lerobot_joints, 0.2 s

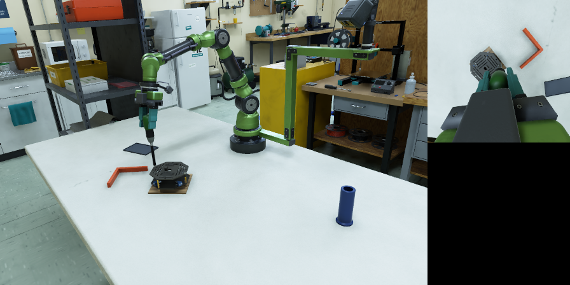R joints 18 19 16 87 -20 71 -40, 482 -26 235, 25 8 -97, 28 -96 0, 36. Camera 946 965 590, -56 -73 -38, -77 63 -6
{"j1.pos": 18.5, "j2.pos": 19.0, "j3.pos": 16.5, "j4.pos": 87.1, "j5.pos": -19.8, "j6.pos": 71.1, "j7.pos": -39.7, "grip.pos": 38}

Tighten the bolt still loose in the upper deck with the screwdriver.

{"j1.pos": 18.5, "j2.pos": 18.9, "j3.pos": 16.5, "j4.pos": 87.1, "j5.pos": -19.7, "j6.pos": 71.1, "j7.pos": -39.8, "grip.pos": 1}
